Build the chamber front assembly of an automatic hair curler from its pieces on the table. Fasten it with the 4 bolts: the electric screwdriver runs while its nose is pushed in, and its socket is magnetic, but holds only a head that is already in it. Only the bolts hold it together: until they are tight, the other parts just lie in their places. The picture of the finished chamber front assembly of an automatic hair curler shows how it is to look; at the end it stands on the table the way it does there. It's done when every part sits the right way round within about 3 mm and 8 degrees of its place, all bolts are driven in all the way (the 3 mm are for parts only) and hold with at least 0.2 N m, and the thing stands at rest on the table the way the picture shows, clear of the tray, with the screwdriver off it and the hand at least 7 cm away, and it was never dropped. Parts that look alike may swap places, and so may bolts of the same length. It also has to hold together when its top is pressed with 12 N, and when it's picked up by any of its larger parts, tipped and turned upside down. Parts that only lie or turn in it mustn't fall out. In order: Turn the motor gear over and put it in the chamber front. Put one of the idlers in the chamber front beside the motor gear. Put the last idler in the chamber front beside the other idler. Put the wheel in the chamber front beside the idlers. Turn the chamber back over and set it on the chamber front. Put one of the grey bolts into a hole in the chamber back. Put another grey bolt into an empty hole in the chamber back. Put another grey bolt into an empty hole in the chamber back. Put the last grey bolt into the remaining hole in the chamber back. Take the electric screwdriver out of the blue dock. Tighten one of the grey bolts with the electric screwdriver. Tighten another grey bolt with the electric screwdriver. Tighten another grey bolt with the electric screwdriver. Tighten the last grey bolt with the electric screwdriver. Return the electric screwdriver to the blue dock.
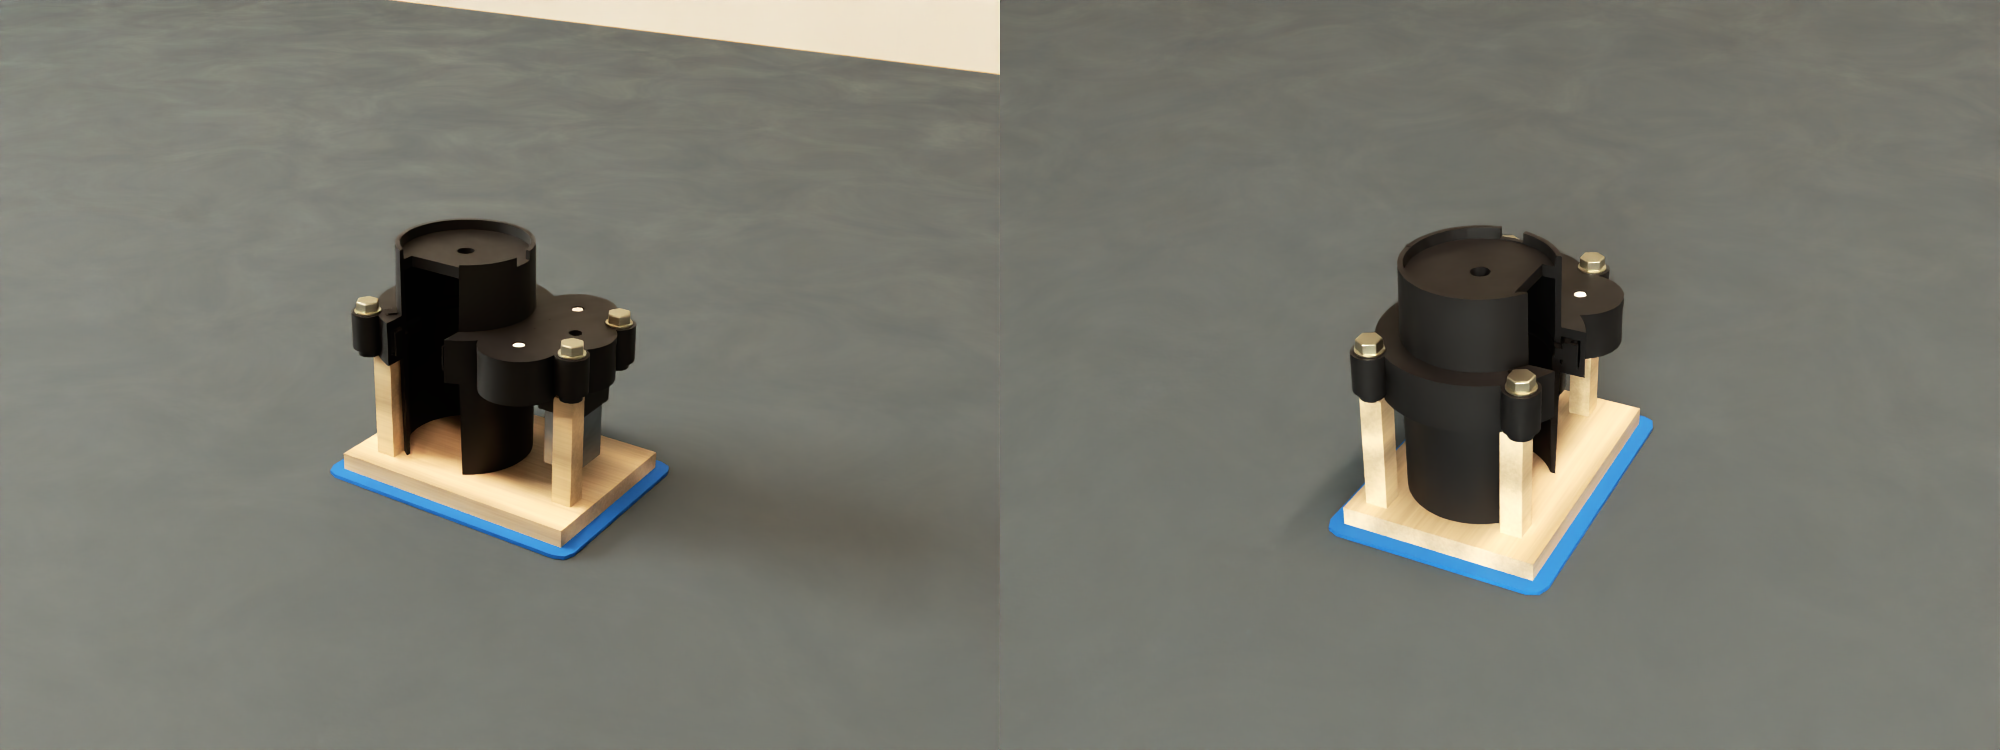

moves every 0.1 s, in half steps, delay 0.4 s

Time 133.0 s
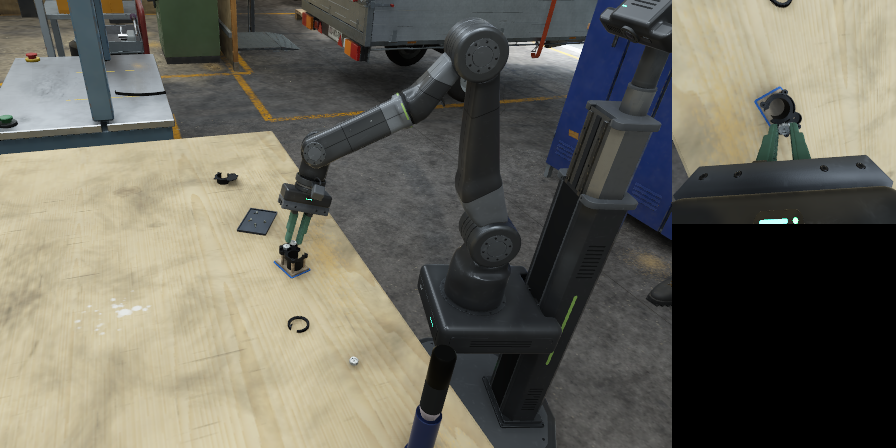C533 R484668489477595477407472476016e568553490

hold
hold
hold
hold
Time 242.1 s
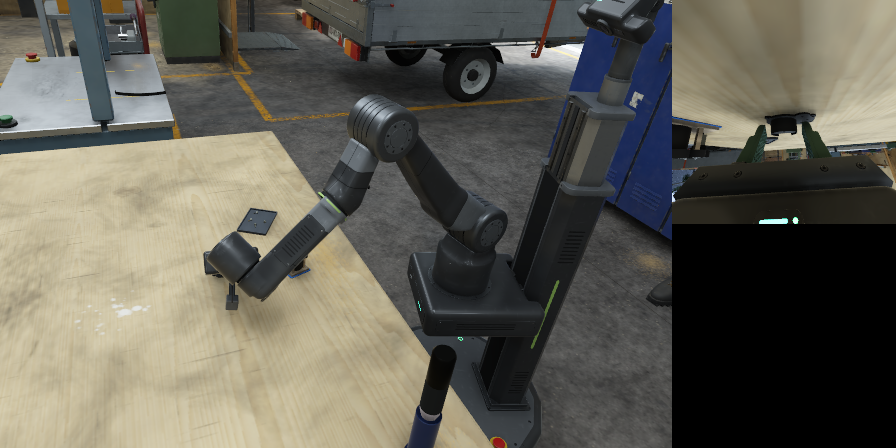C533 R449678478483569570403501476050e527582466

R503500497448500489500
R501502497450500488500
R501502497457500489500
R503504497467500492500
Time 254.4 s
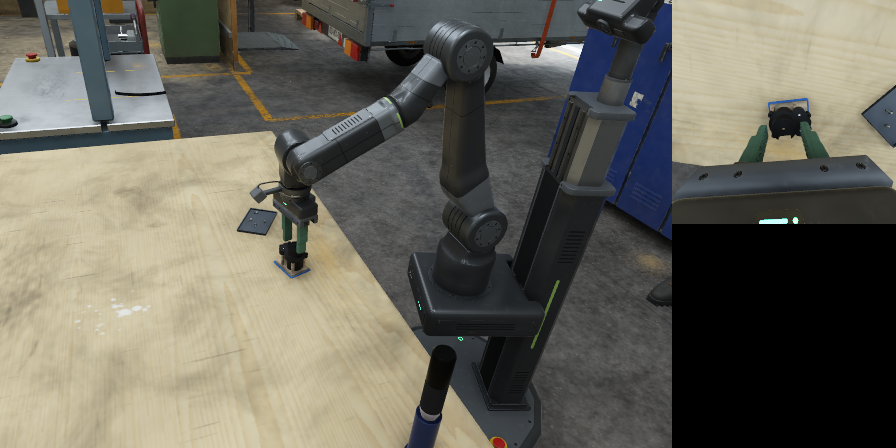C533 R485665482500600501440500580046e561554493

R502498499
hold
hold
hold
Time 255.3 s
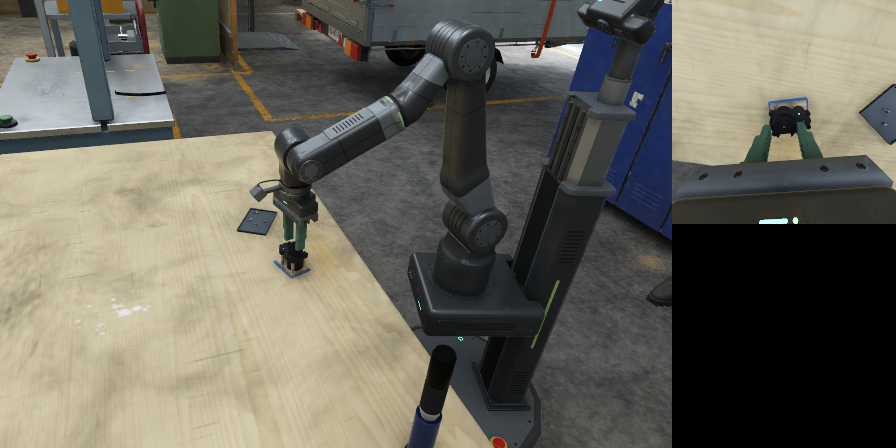C533 R485664482500600501440500580024e561554493

R503504501
R502502499
hold
hold
hold
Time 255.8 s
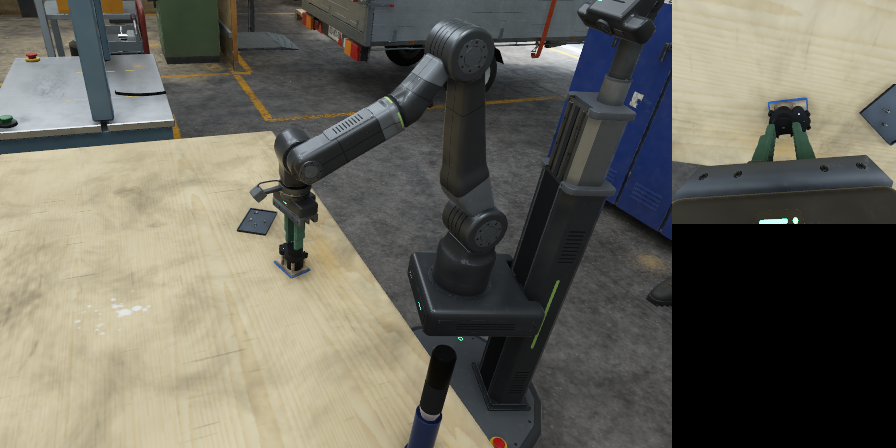C533 R485665482500600501440500580024e561555493

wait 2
R503500501
R503502501
hold
R501502502
R501502502
R500504500
hold
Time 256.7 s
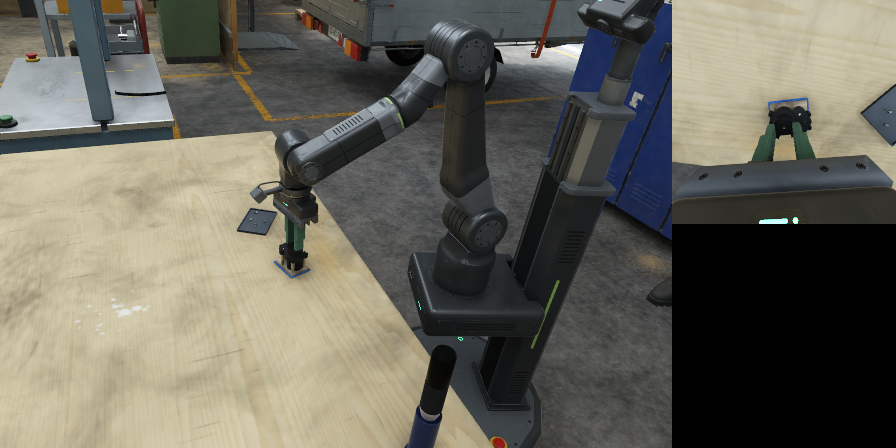C533 R485666482500600501440500580024e561555493

hold
hold
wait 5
R503496501500500500522
R503486501
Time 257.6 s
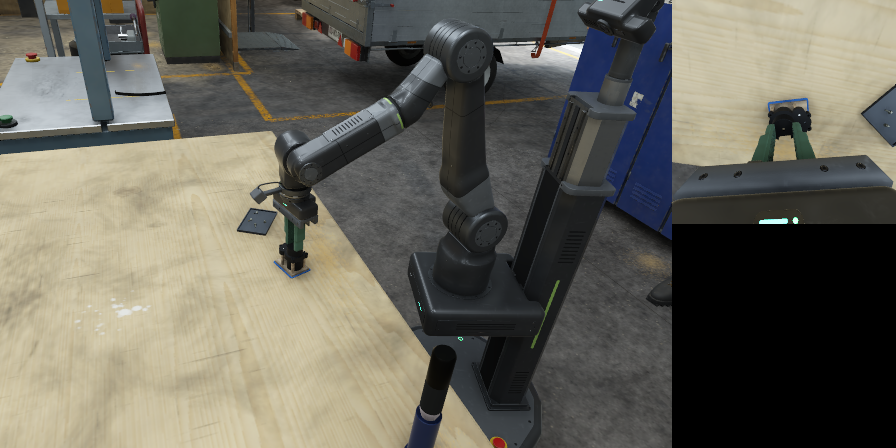C533 R485666482500600501440500580024e561555493

R503476501
R503474501
R501482502
hold
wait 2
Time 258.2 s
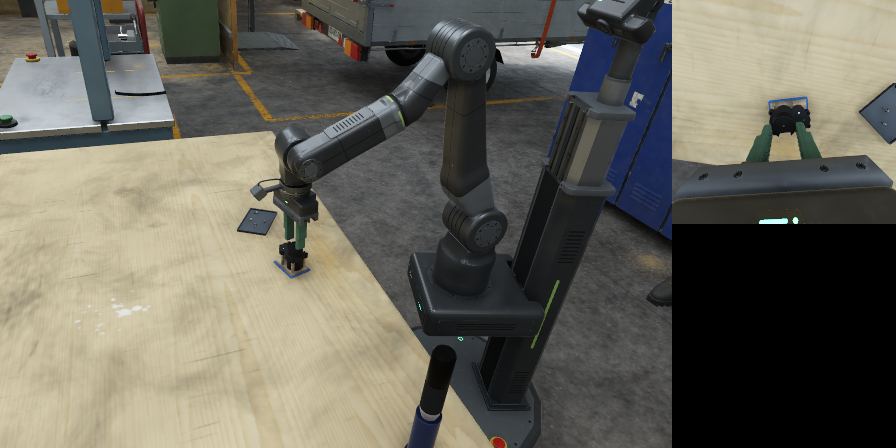C533 R485662482500600501439500580046e563554494

hold
hold
hold
hold
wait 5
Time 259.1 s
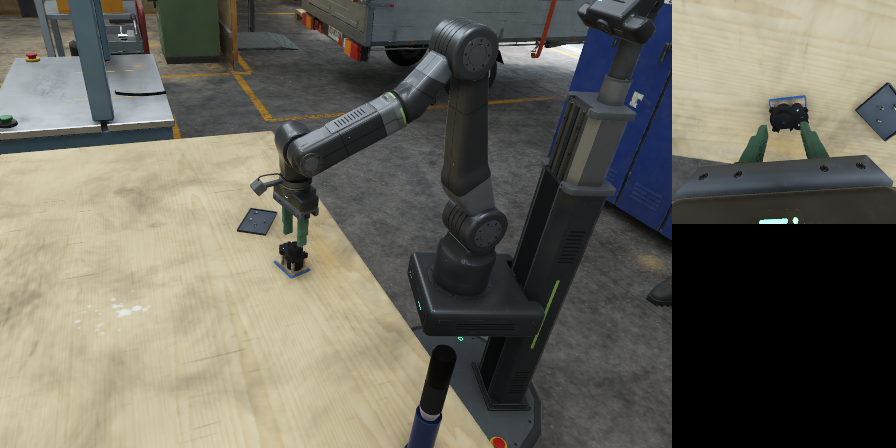C533 R485661482500600501439500580046e563554494

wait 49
R500498504500502500500
R493498520500504500500
R483500539500508500500
R474502558498512501500
R469504568498512501500
R466504576500514500500
R465504579502516499500
R463504580503516501500
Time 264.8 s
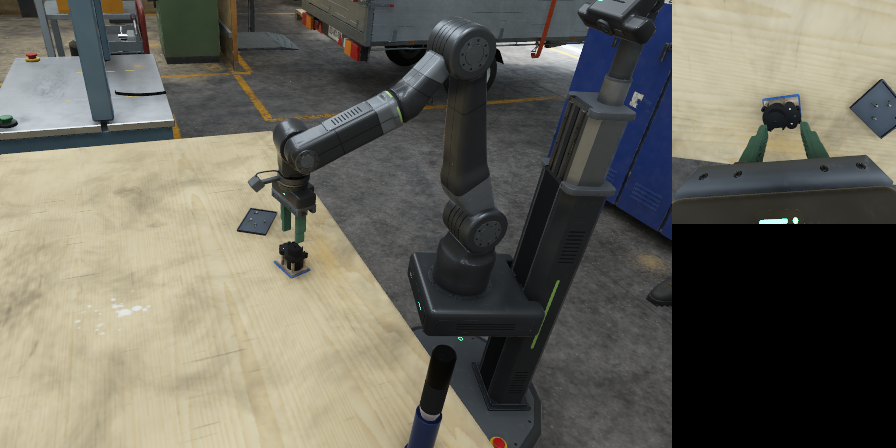C533 R483661488501600500443500582046e560555496

R461504580501516502500
R459502581500514500500
R460502577500514500500
R467504567501514502500
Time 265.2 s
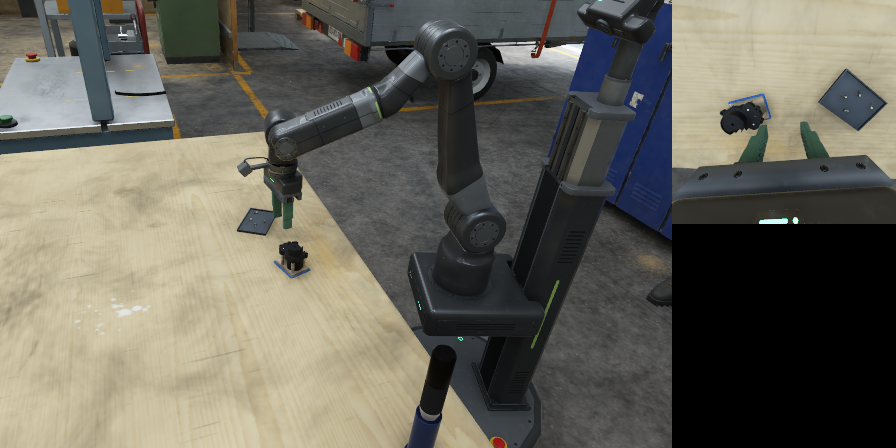C533 R475662505501600500453501588046e553557500

R474504558501512502500
R481502544500508500500
R486500529502506499500
R494498513
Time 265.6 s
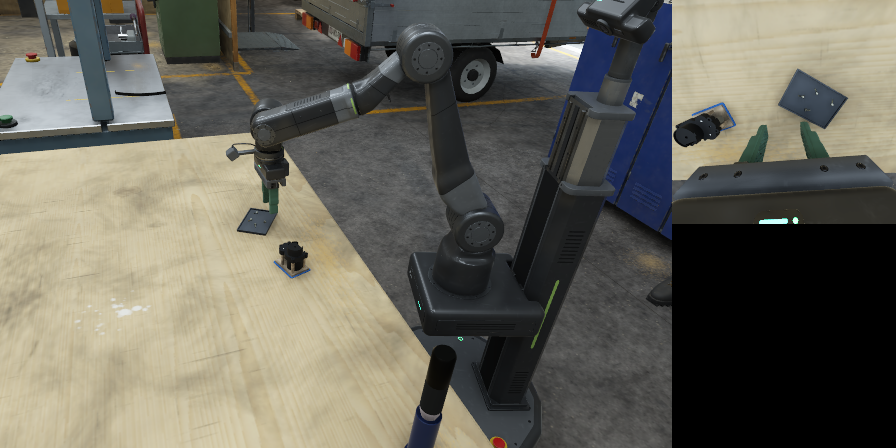C533 R465663522501600499463501593046e544561506

hold
R502498499
hold
hold
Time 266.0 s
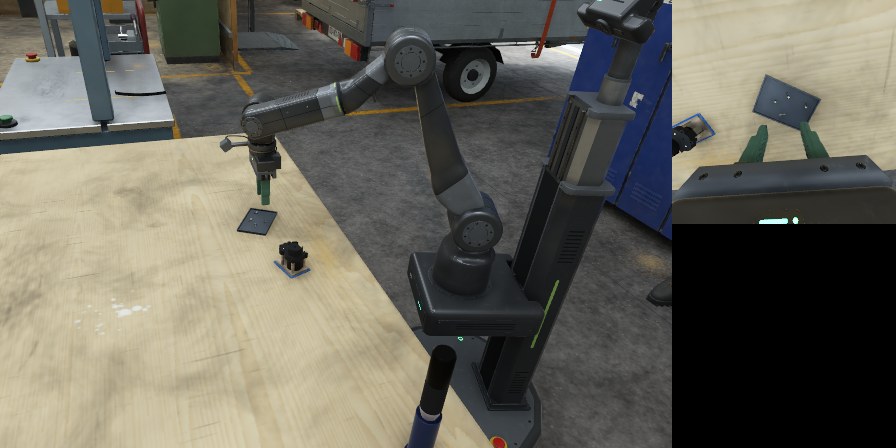C533 R461664531501600500469501595046e540563509

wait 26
R502498499500496500467
R503500501501478497500
R501502502504458494500
R501504502505444491500
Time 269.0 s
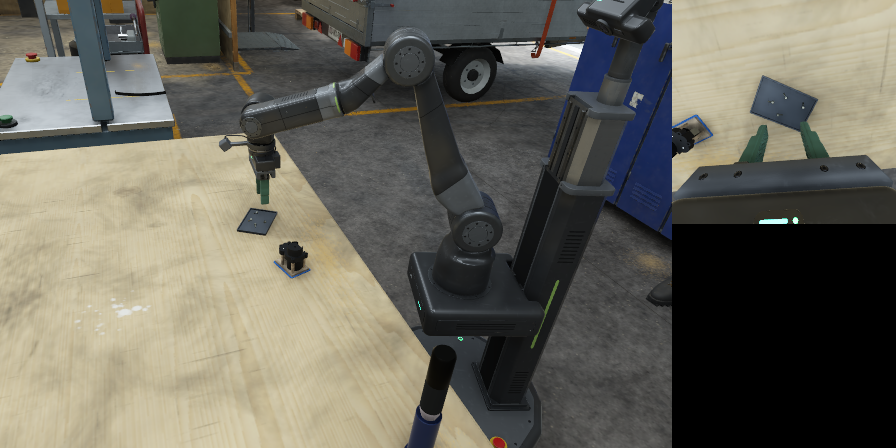C533 R461664531501600500469500595046e540563509

R501504504507436491500
R500504504509432490500
R499504503510432492500
R497504503510432494500
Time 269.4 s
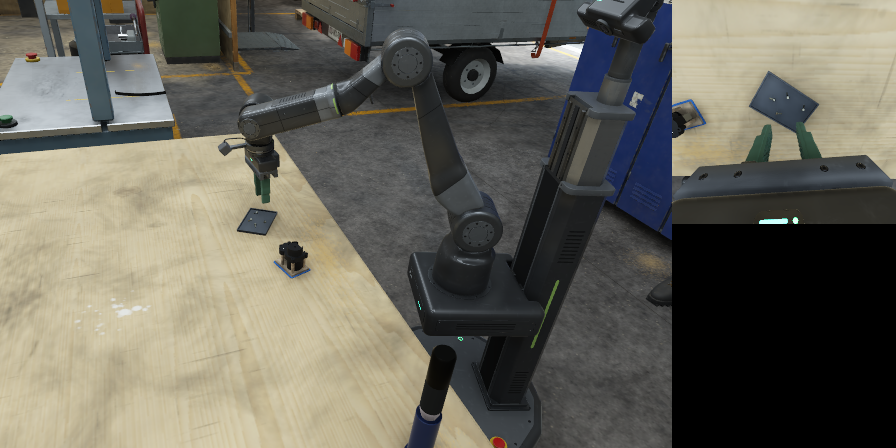C533 R461665531505600503443500582013e539564508

R498504505513432495500
R496504506514432497500
R495504504513432499500
R494504502513434499500
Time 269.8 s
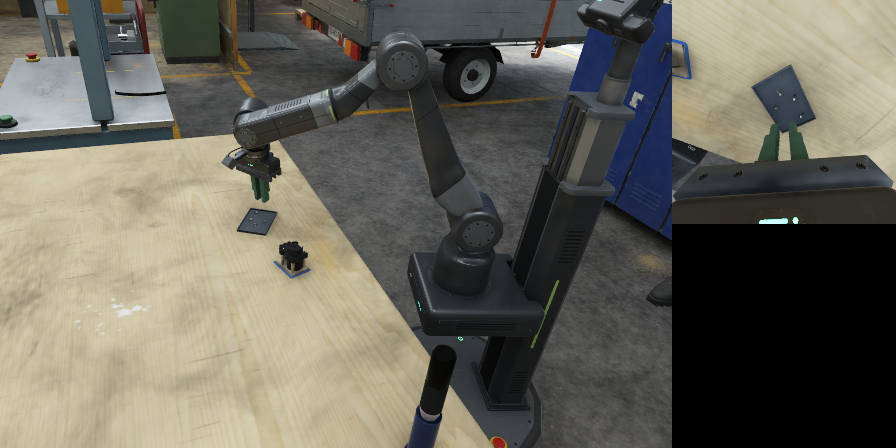C533 R460666532507599513410500543013e537565506

R493502503513434501500
R493502503512432504500
R493502503513432506500
R492502501512432508500
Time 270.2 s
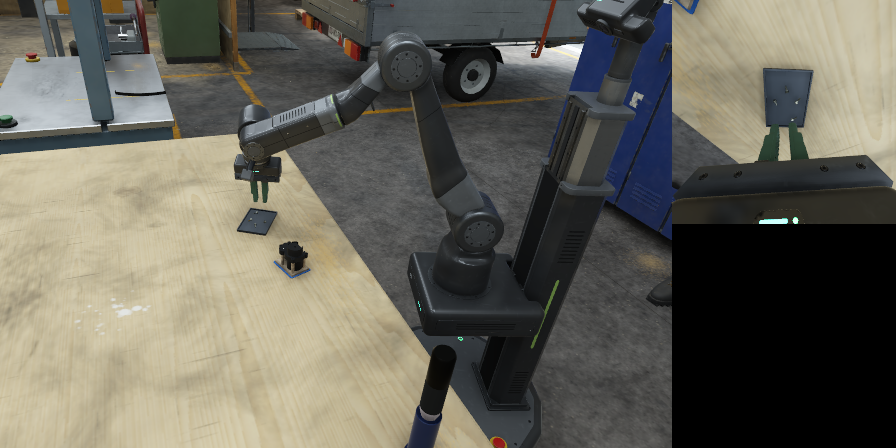C533 R459667533498597525400500492013e539564504

R491504499510432509500
R491504499510432509500
R492504497508432510500
R491502495506432510500
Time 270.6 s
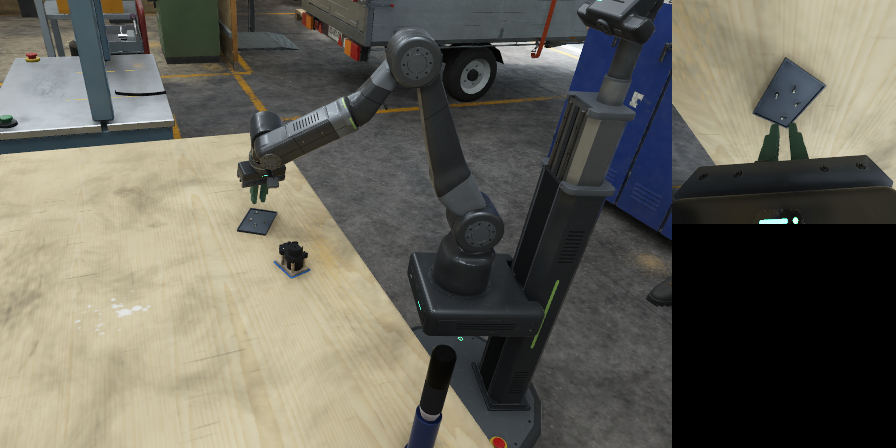C533 R457668534480594528418500443013e543561504

R491502495505434513500
R494502496503438512500
R496502495502442510500
R495502493500442511500
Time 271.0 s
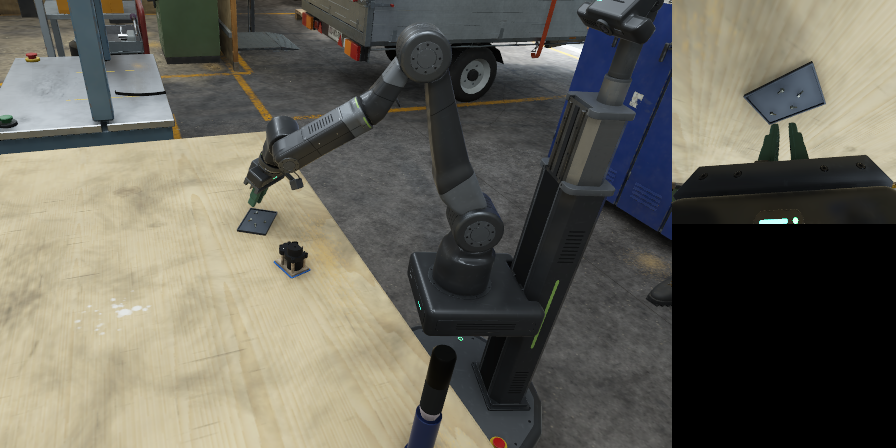C533 R455669533461590518458500409013e548559506

R495502493500444511500
R497502493500444511500
R500502489497438510500
R500504489494436511500
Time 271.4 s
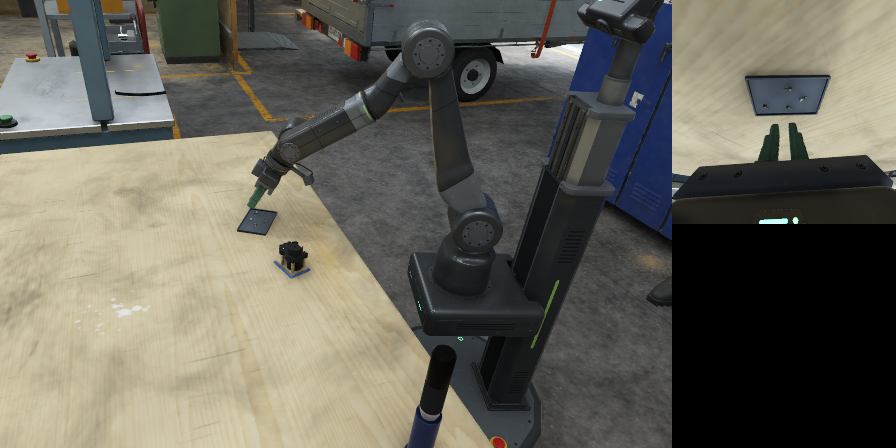C533 R453670532449586498503500400013e549559510

R501510491494444511500
R502516495496460506500
R503522497499480503500
R504522499
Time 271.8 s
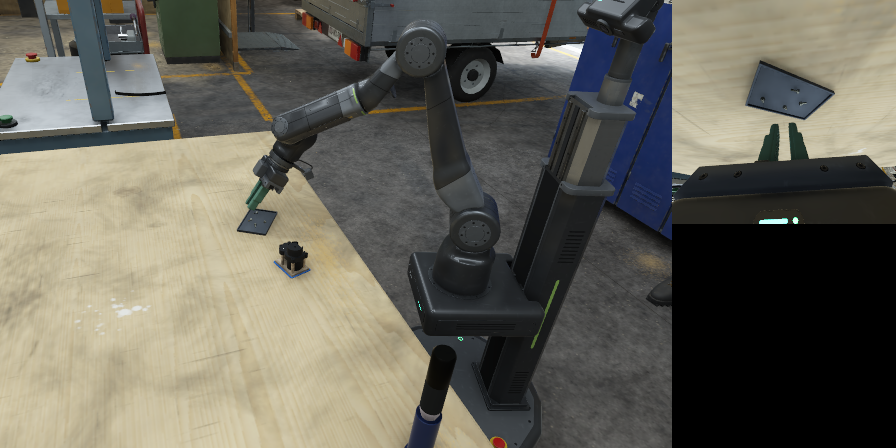C533 R452671530448581473546500411013e546561517

R502512499
hold
hold
hold
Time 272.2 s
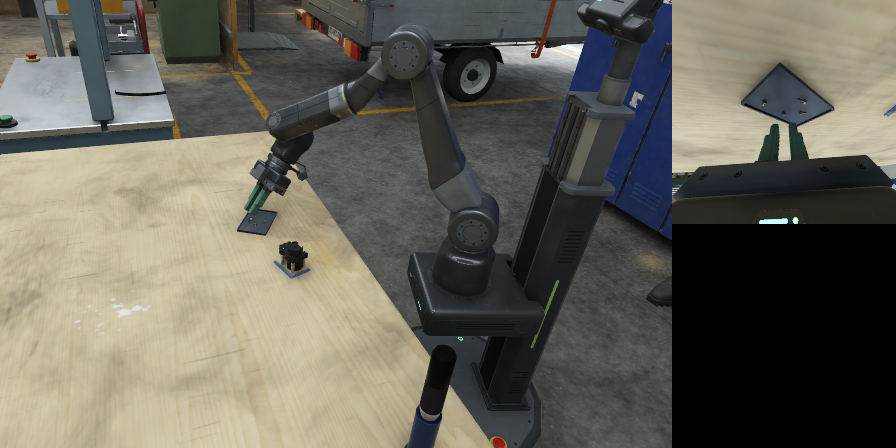C533 R452676530452579462562500421013e541564521

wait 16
R501500497
R500502494498498501500
R499504492
R499506496
R501508497
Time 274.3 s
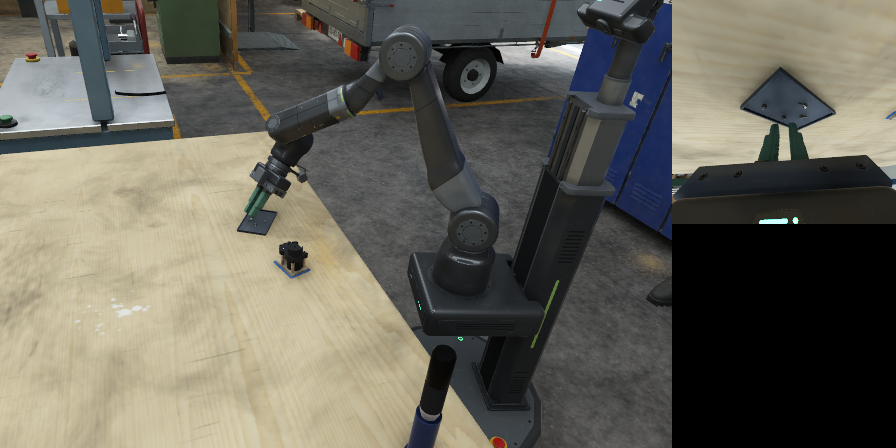C533 R452676530452579462562500421013e541564521

R502506499
R502504499
R502504499
R502504499
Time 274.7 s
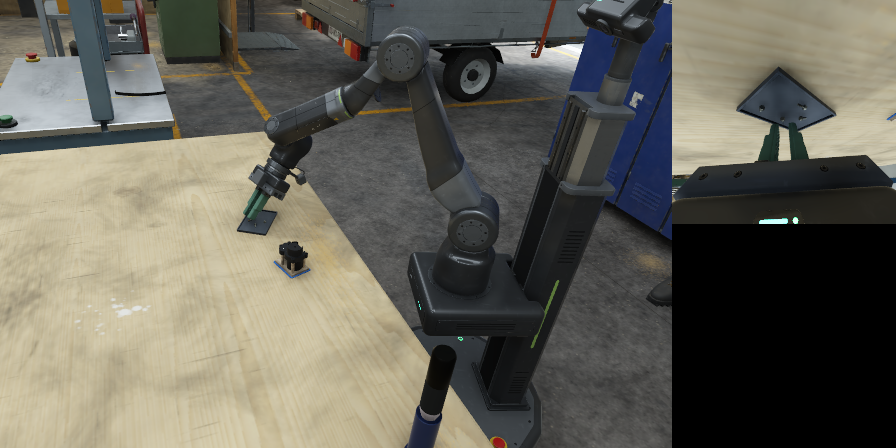C533 R452678529452579461562499422013e539565522

R502502499
R502502499
R502502499
R502502499
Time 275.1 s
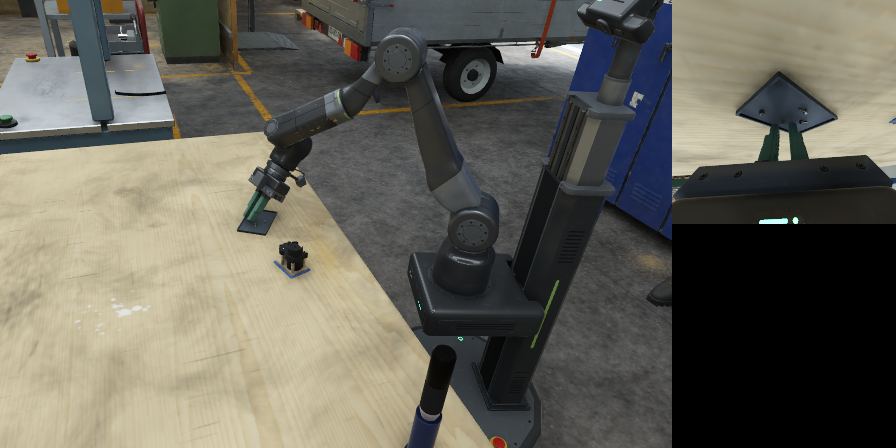C533 R452679529452579461562499422013e538565522

R502502499
R502504499
R502506499
R502498499
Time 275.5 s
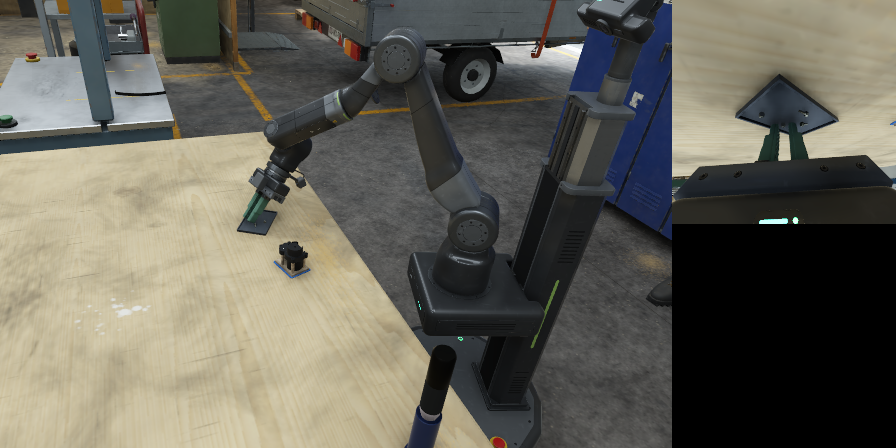C533 R452680529452579461562500422013e538566522

hold
hold
hold
hold
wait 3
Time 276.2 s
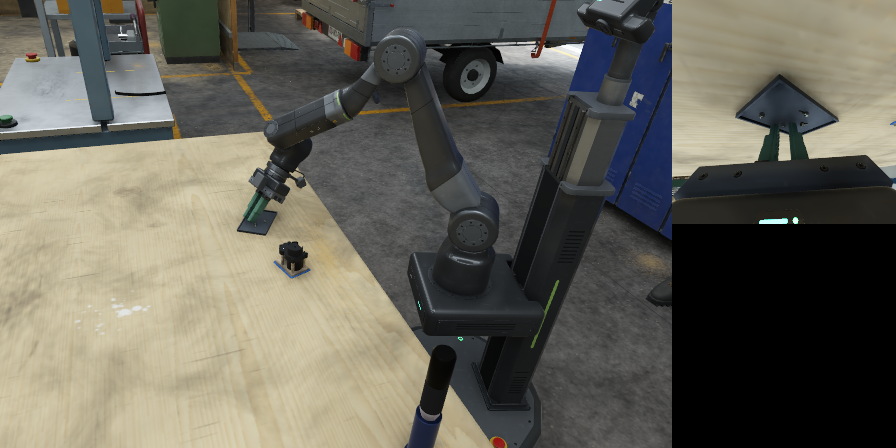C533 R452680529452579461562499422013e538566522

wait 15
R502500499500500500487
hold
hold
hold
hold
hold
hold
hold
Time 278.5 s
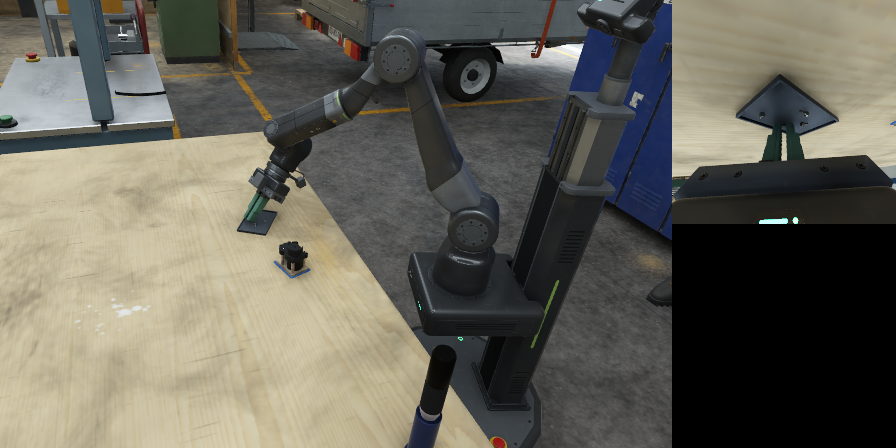C533 R452680529452579461562499422006e538566522

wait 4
R503488497502502499500
R502472495503504497500
R510464487509516485500
R522466474518532471500
R528474463522540463500
R529482460520544459500
R533488459519546456500
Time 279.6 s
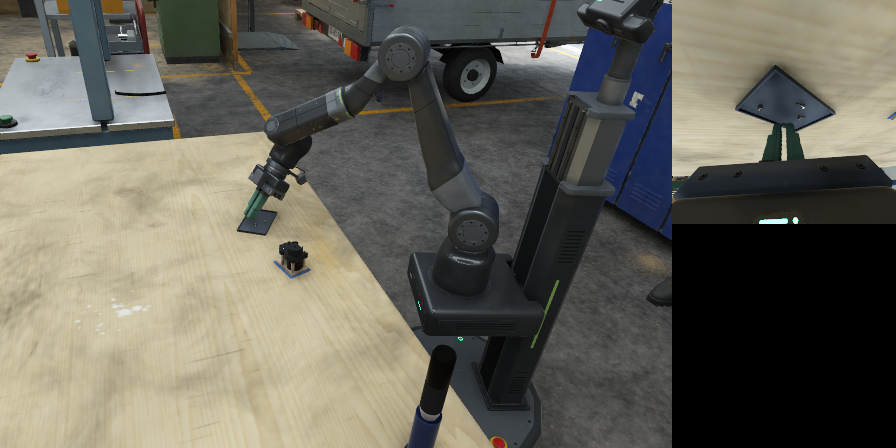C533 R452675528454582466558499418006e542563518

R533486454515550453500
R534484450509552449500
R535486447502550447500
R538486444496550448500
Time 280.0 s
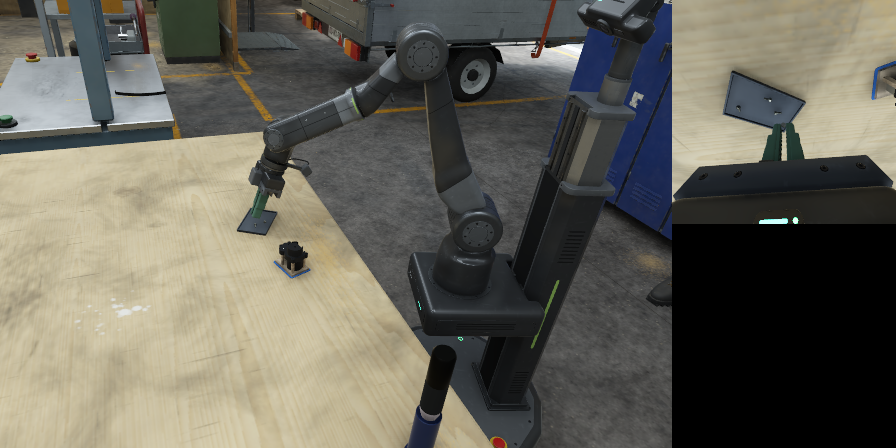C533 R459671519476597492528499404006e546560506

R540484443492550447500
R539482441488550449500
R537482436482552449500
R533486437478548455500
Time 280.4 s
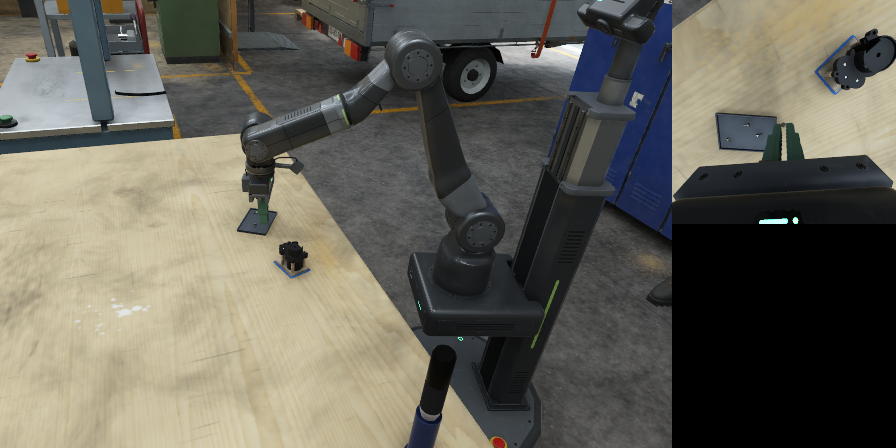C533 R466668508513599498489500401006e539564500

R526496446477540464500
R517508461481530473500
R509518479488516486500
R505518491496506495500
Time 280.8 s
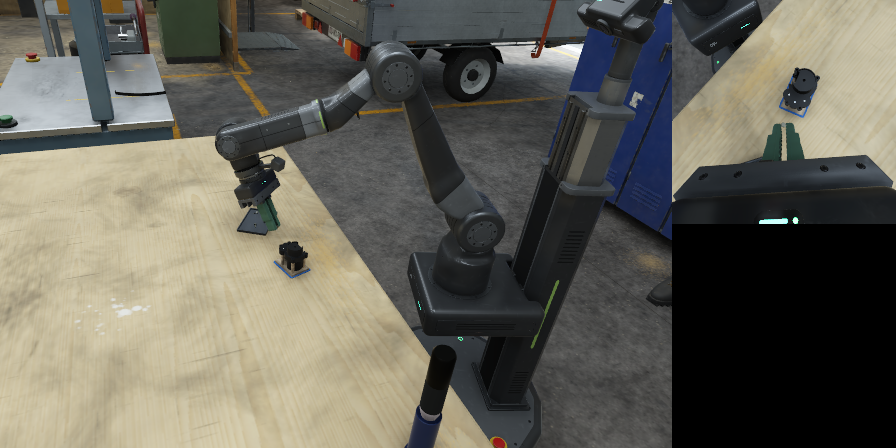C533 R474664494544587477453501412006e531569499

R503508497497502499500
hold
R501500502
hold
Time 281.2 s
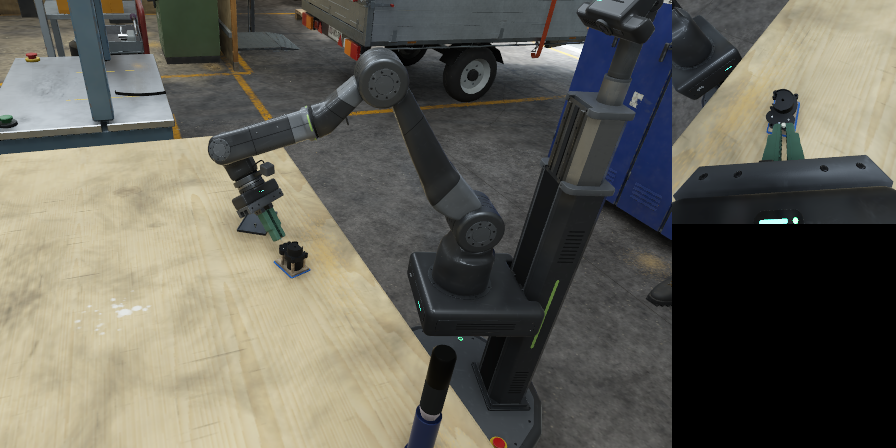C533 R476667489550578464441501419006e526572501

hold
hold
hold
hold
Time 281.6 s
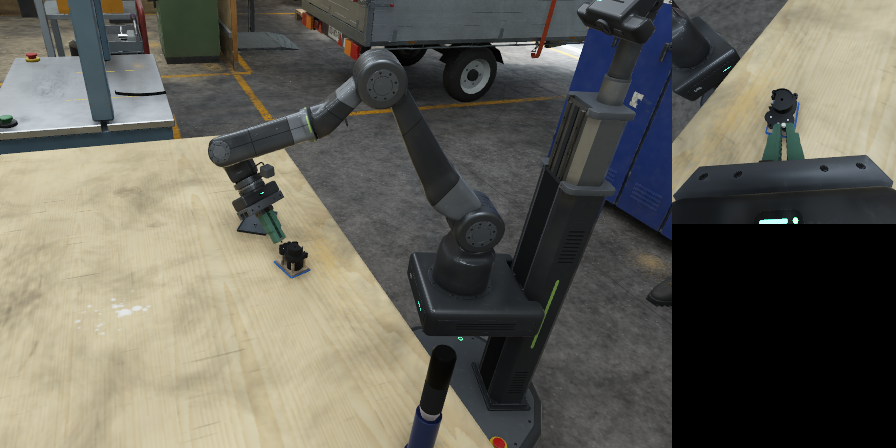C533 R476668489550578463441500419006e526573501

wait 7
R502500499
R500504500
R500506500503502501500
hold
R502502499500500500500
R502502499
R502504499
hold
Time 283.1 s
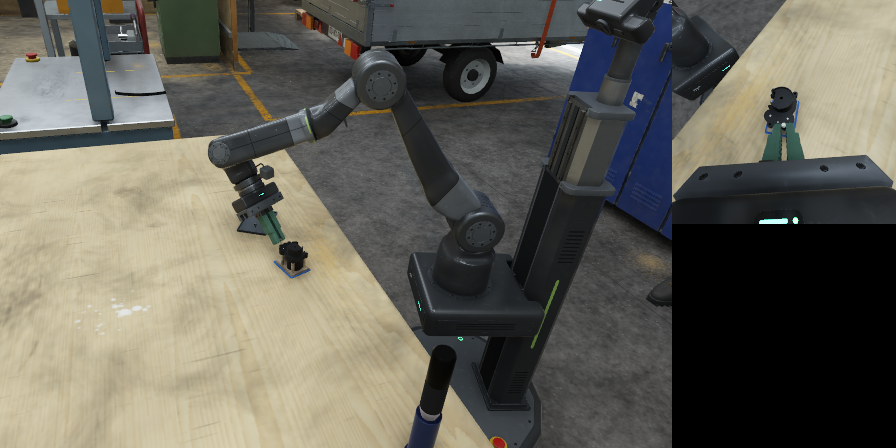C533 R476669489550579463440501420006e526573501

R502502499
R502502499
R502504499
R503504501
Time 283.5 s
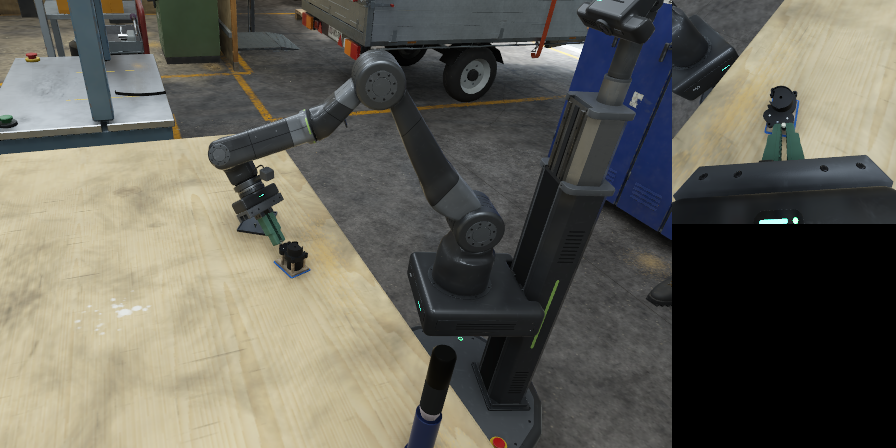C533 R476670489550578463440501420006e525573501

R503504501
hold
R502504499
R502506499
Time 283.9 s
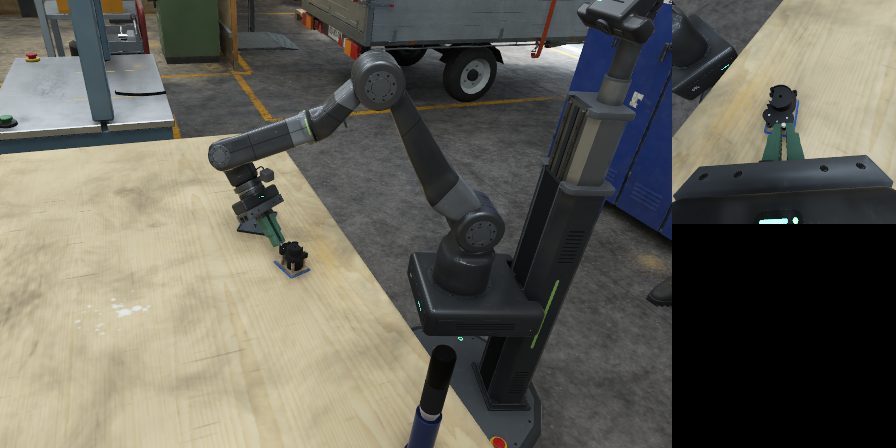C533 R476670489550578463440500420006e525574501

R502498499
hold
hold
hold
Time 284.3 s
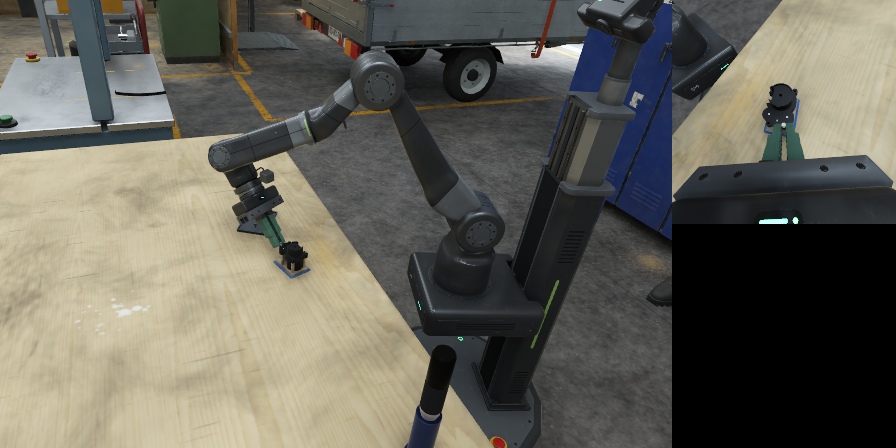C533 R476671489550578463440500420006e524574501

hold
hold
hold
R502500499500500500515
R502500499500500500506
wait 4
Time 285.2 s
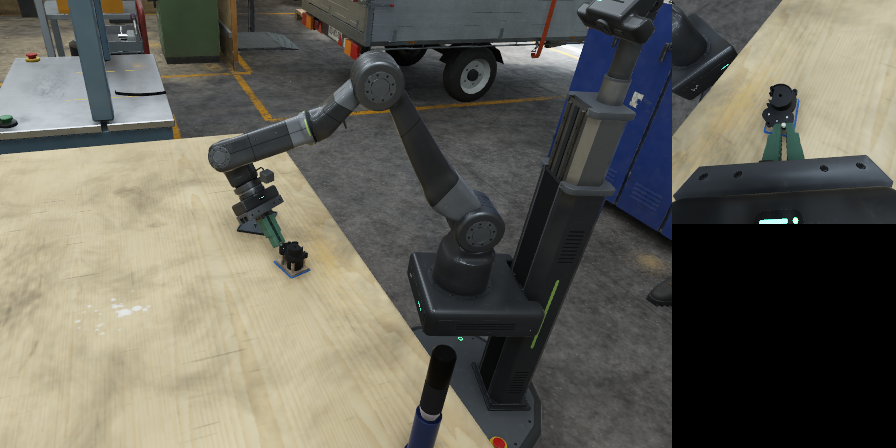C533 R476671489550578463440501420006e525574501

hold
hold
hold
hold
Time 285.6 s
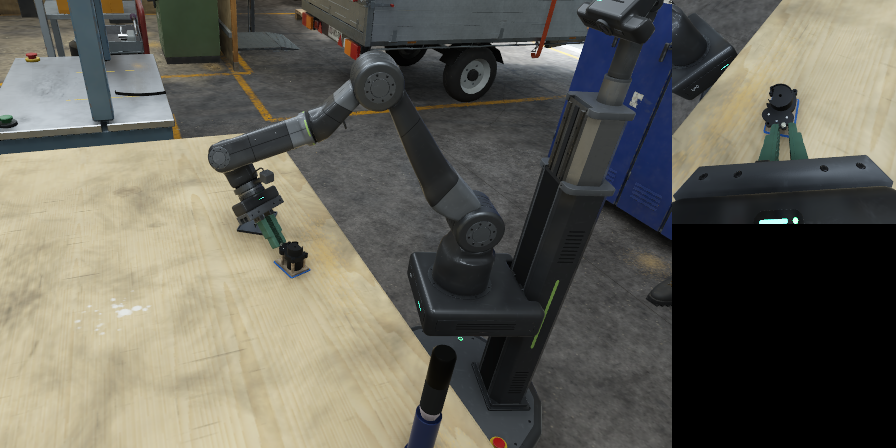C533 R476671489550578463440501420012e525574500

hold
hold
hold
hold
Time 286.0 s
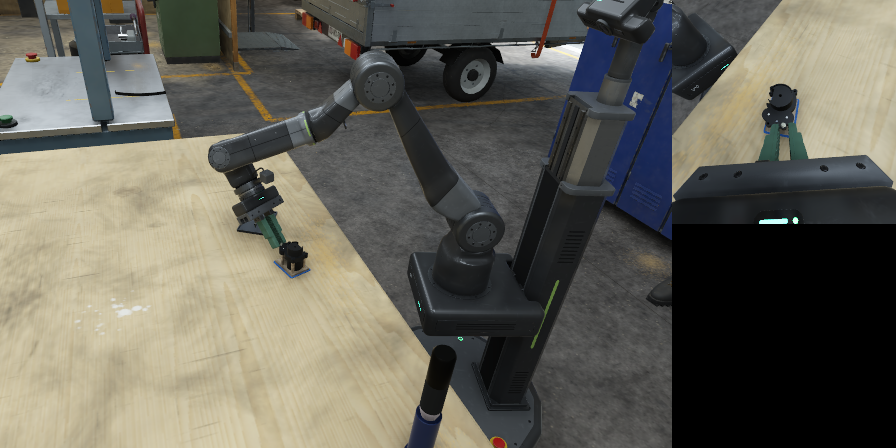C533 R476671489550578463440501420012e525574500

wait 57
R503496501
R503484501
R501468502501502502503
R494466513509508511500
R488472529519518525500
R482488542529526534500
R478504552537530537496
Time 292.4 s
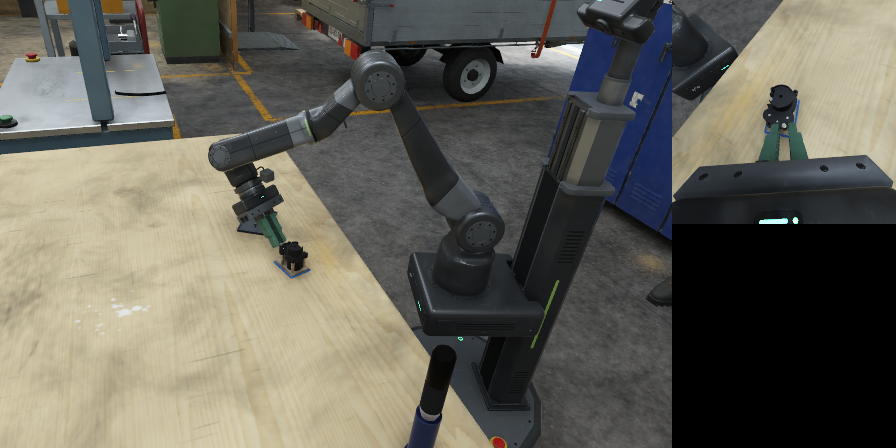C533 R476668489550578463440501420012e527572501

R476514557543532537500
R476516559545534536500
R477514561548534534505
R480512562551534531500
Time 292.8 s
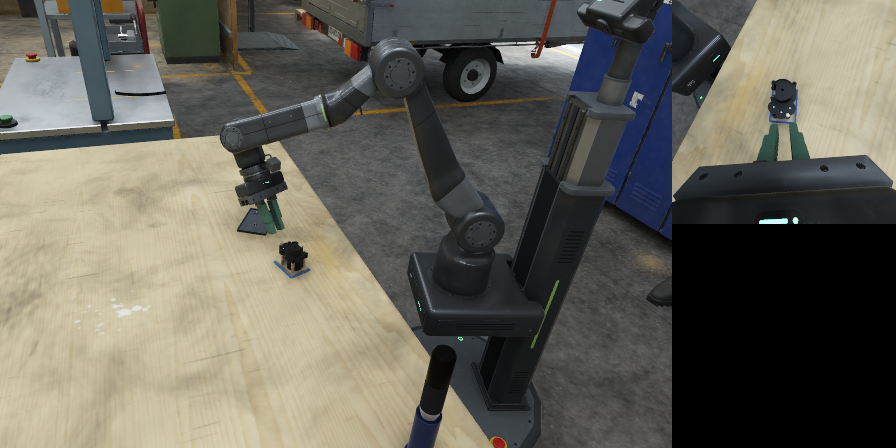C533 R473664496528592472429500430015e539564502

R481512564554534526500
R481510564555534523500
R484510562553532519500
R487512559552530516500
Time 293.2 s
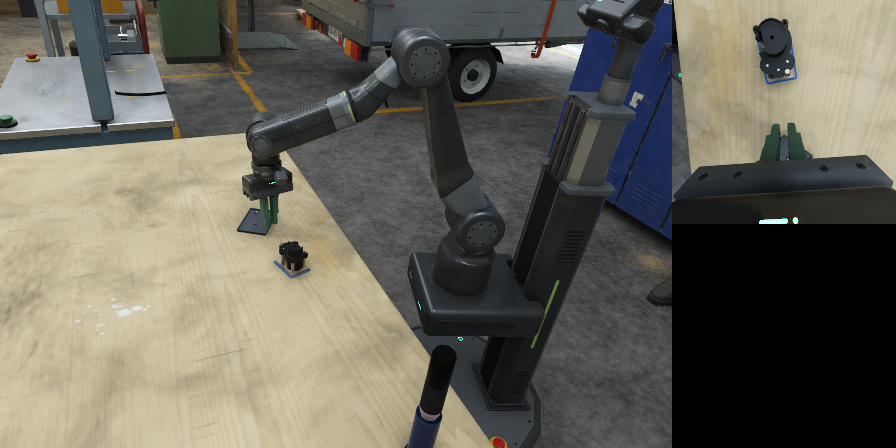C533 R468668509500600502413501451010e546560500

R489514548544526512500
R494518533532518509500
R499522518519510503500
R501524508509504501500
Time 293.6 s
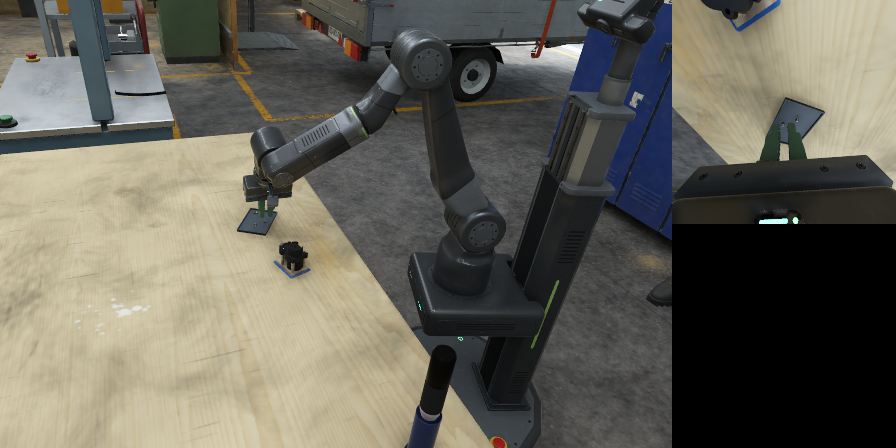C533 R464670523490590542403501475010e541563496

R501516502
hold
hold
hold
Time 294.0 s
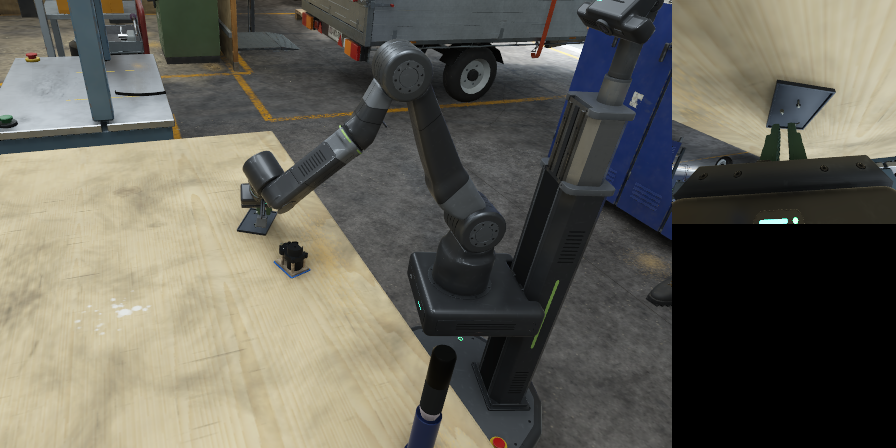C533 R462675530492579561401500487010e534567494

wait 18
R503500501
R504504500
R504508500
R502508499
R500506500
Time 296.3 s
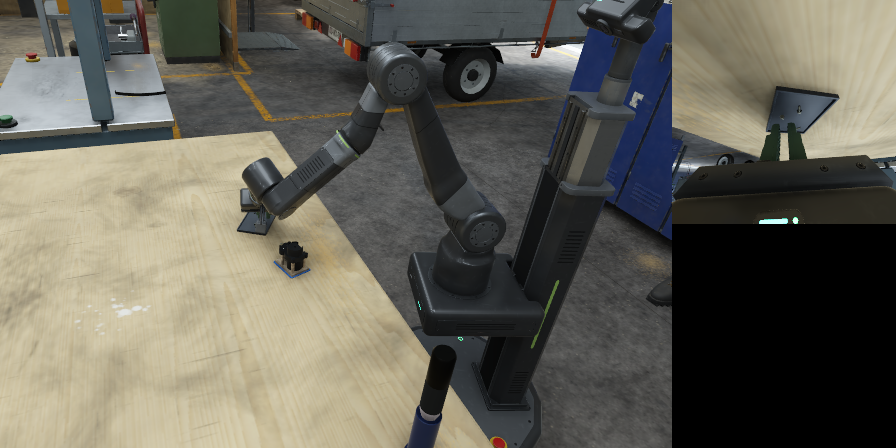C533 R462676530492579561401500487010e533568494

R500504500
R503504501
hold
R502502499
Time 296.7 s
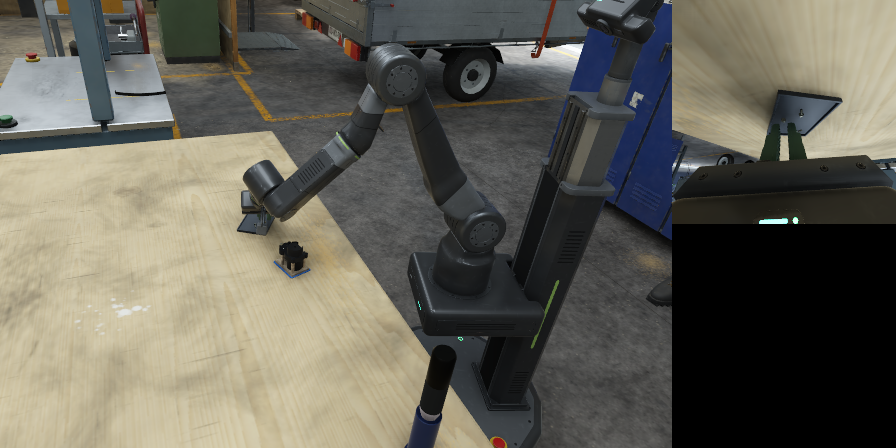C533 R462678530492579561401500487010e532568494

R502504499
hold
R503502501
R503504501
